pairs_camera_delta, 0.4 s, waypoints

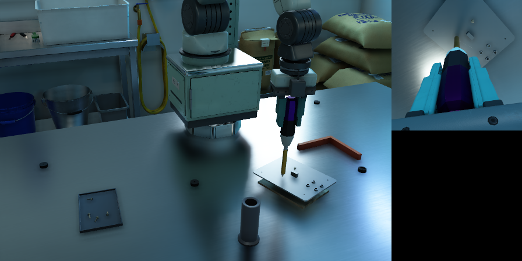R 225 -25 966, 0 90 44, 100 -3 5, 32. Camera 1364, -1 -90 -44

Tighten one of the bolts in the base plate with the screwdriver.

position x=+0 y=+4 z=+2 grip=-10
